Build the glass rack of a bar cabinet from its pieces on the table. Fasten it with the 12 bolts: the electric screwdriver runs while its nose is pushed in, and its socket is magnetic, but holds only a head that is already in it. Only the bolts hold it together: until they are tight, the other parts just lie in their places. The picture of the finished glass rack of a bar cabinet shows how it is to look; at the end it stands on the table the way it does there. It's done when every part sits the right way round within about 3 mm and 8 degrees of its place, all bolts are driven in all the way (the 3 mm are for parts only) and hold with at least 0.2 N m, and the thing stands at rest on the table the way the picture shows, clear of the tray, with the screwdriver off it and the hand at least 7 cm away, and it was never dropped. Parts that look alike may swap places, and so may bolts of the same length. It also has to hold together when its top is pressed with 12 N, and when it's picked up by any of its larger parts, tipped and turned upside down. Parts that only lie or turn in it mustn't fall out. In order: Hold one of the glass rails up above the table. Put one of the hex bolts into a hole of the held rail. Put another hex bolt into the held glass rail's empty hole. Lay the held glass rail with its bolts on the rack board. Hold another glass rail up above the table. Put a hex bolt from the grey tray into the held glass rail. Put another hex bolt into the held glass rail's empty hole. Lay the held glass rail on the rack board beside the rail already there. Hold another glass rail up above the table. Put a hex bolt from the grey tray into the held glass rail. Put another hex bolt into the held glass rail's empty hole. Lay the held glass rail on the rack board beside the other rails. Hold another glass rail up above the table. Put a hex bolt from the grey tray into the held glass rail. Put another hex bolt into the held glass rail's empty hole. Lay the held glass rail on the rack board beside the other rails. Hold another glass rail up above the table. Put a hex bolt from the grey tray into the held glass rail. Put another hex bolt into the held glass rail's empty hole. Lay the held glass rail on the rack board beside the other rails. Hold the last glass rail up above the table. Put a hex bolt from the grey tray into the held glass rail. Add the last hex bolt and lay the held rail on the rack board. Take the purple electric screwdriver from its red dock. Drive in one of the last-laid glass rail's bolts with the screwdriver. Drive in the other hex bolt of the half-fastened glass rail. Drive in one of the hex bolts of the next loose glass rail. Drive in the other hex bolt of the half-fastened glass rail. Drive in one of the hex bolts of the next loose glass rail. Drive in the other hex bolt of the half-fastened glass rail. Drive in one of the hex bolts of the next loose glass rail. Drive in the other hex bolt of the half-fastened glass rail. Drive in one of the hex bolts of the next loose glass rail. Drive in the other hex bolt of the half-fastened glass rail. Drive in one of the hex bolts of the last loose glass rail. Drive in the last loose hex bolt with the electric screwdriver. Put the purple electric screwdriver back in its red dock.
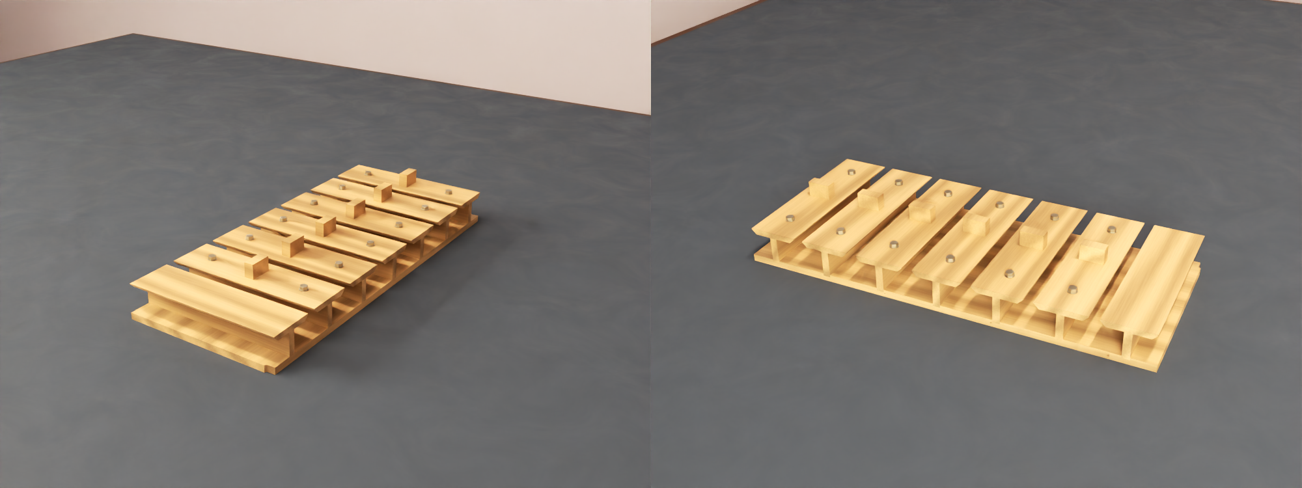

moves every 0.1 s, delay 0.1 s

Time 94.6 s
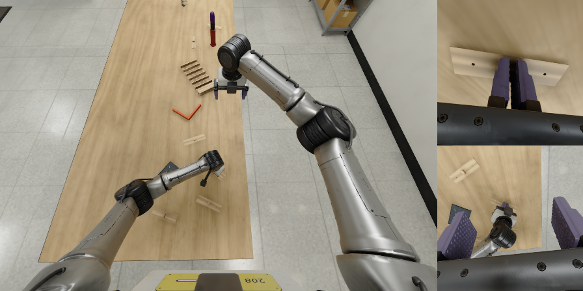C568 R514624353501600500600499500094e572590296 L497710298498600500423499564007e430643257 E500569

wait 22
R500500500500500500460
R502502497500500500460 L500497500
R506504493500500500460 L499493499
R512509487 L499488500500504500500
R517513481 L499485501500509500500
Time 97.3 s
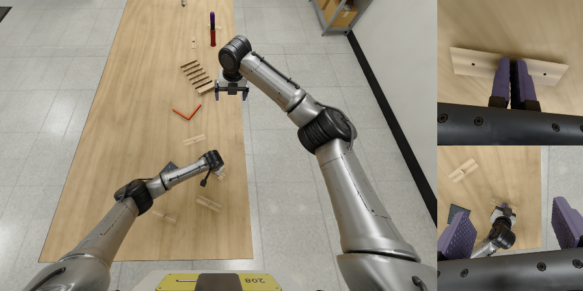C568 R516625351501600500600499500092e576592295 L497708298498600500424499565006e428642257 E500569

R522517474500500500460 L499479502500517500500
R527519469500500500460 L497474502500525500500
R529521467499500500460 L495473502499533500500
R530520466499500500460 L494474503499538500500
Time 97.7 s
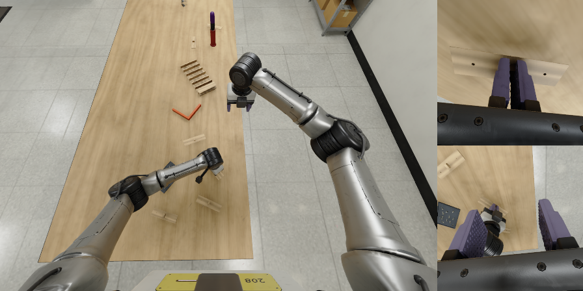C568 R526632340501600501600499500056e591600288 L496698298499600501446499584006e423637263 E500569

R531520466499500500460 L493473505499542500500e485476523
R532520467500500500468 L493472505499543500500
R532521466 L493471505499543500500
R530520464e537506472 L494471504500543500500
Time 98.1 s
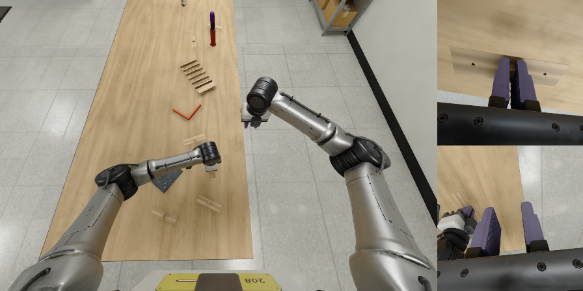C569 R535641327501600501600499500020e604606278 L490686301499600500503500600006e414627272 E500569

R529521464499500500500 L494472504500543500500
R529521466 L494472504499543500500
R530520467 L494472504499543500500
R531518466 L494474505500542500500
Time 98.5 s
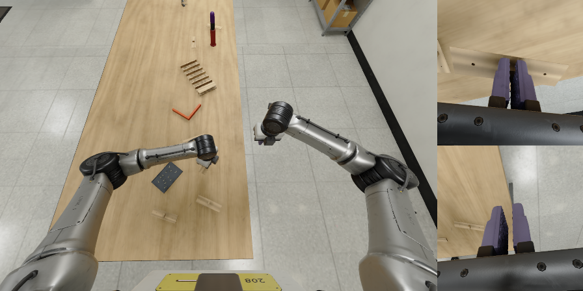C568 R551650311501600501600499500010e621608264 L491675301500600500562500579006e412616279 E500569

R531518465 L495478505500538500500
R530519465 L496481504500533500500
R529521465 L497486502500525500500
R530522466 L498490502500516500500
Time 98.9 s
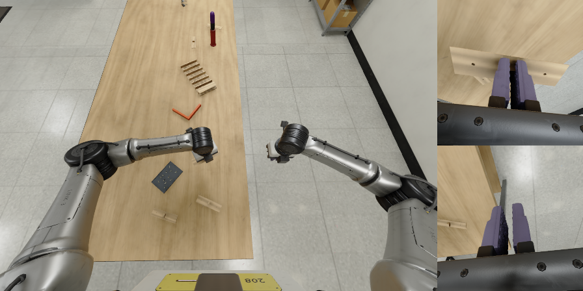C568 R563656298501600501600499500010e631607253 L489666303500600500591500541006e410609282 E500569

R528520470 L499495501500508500500
R525516475 L500498500500503500500
R519511482
R512508487
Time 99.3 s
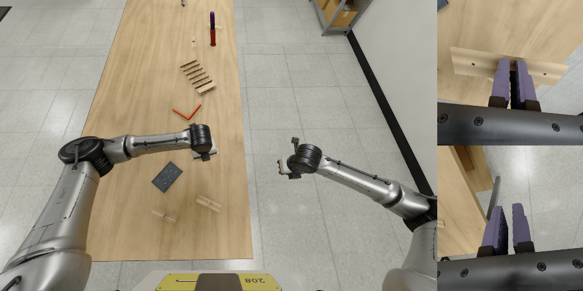C569 R572665285501600501600499500010e638602239 L485663304501600500596499526006e406606284 E500569

R506504493 L499500501
hold
hold
hold
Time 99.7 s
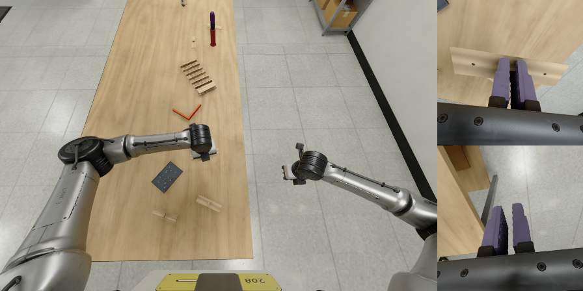C569 R574667283501600500600499500010e640601237 L485663304501600500596499526006e406606284 E500569

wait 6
B500500502
B499500508
L500500500 B498500518
R500501500 B497500529
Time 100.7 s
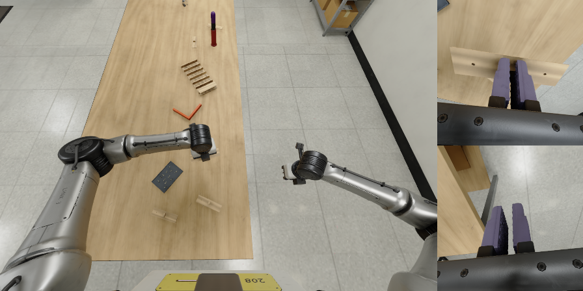C569 R574667283501600500600499501010e639601239 L484663304501600500596499528006e404606282 E500569

B496500539
B495500547
B494500556
B493501563
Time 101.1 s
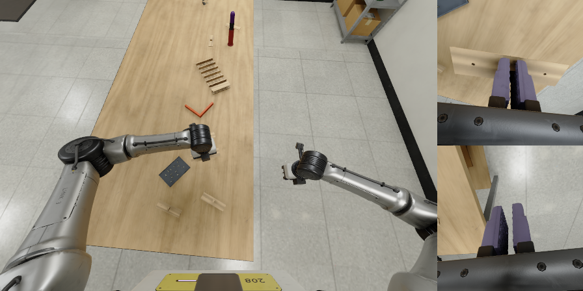C569 R571670282501600500600499504010e637604241 L481666299501600500595499530006e401609273 E500569

B493501570
B492501575
B492502579
B491503581
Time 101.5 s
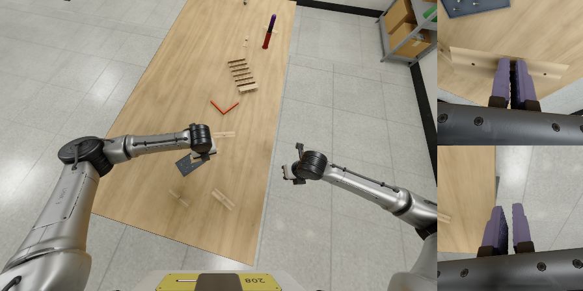C569 R569670283501600500600499505010e635605244 L478667300501600500595499532006e398610272 E500569

B491504582
B492504583
B492504581
B493504579
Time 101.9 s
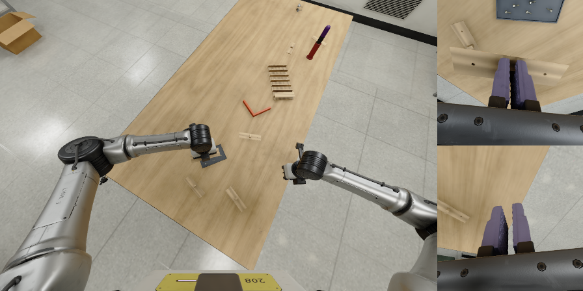C568 R572667285501600500600499506010e638602246 L481664300501600500595499532006e401607272 E500569

B493505575
B494505569
B495504563
B496504556
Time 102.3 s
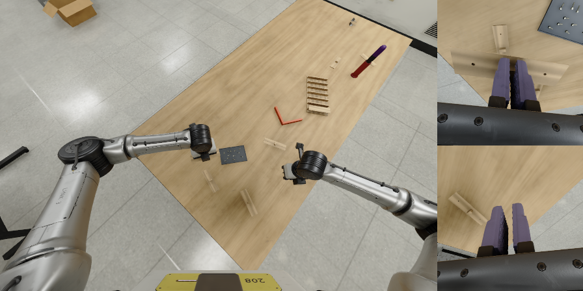C569 R570670283501600500600499505010e636604242 L479666300501600500595499531006e399609274 E500569

B497504547
B497503538
B498502528
B499501518
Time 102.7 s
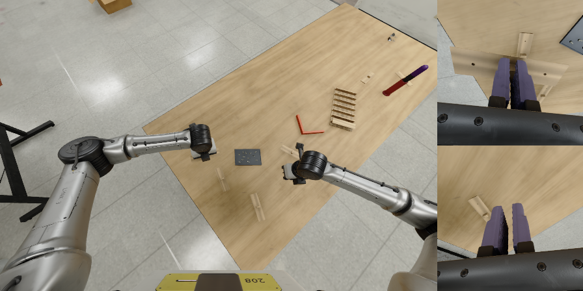C569 R572669280501600500600499503010e637603237 L482665299501600500596499529006e403608276 E500569

B500500508
hold
hold
hold
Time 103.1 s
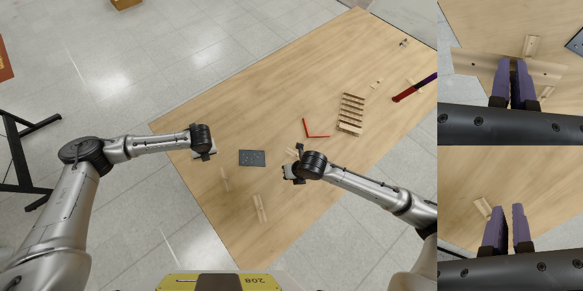C569 R575669280501600500600499500010e640604234 L485666302501600500596499526006e406609282 E500569

hold
hold
hold
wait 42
R499501501500498500500
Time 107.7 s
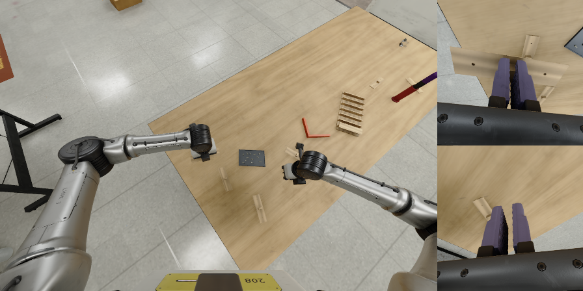C569 R571666278501600500600499498010e635601231 L482663301501600500597499525006e402606282 E500569

R497503503499493500500
R493506507499486500500
R488510511498477501500
R484514515498467502500
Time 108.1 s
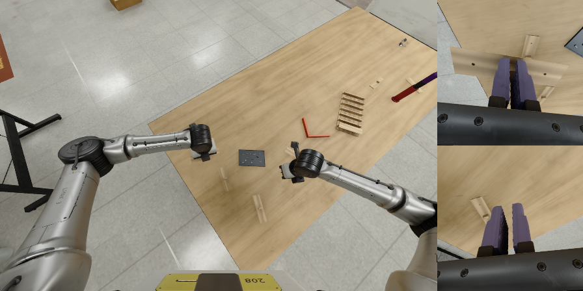C569 R568669281500600499598500518010e632604234 L482663301501600500597499525006e402606282 E500569

R482516518497459502500
R480517520497455503500
R478518521497454504500
R478518520497453504500
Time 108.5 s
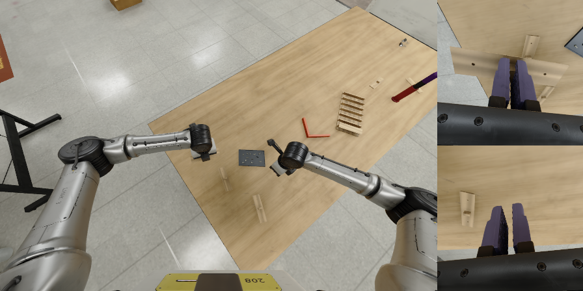C569 R560676289498600494569506572010e624609244 L482663301501600500597499525006e402606282 E500569

R477518521498453505500
R477518522498453506500e475505528
R478517522498453506500
R478516522498453507500
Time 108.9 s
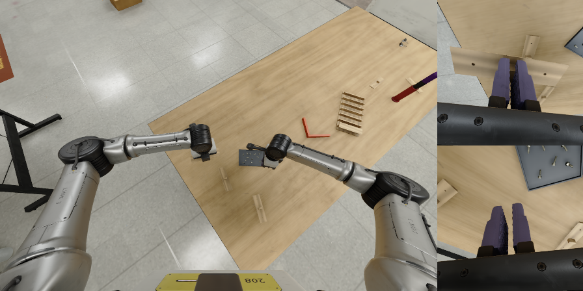C569 R550684298497599488507512599010e614612256 L482663301501600500597499525006e402606282 E500569

R478516520498454508500
R478517520499454508500
R477517520499454509500
R476518519499454509500
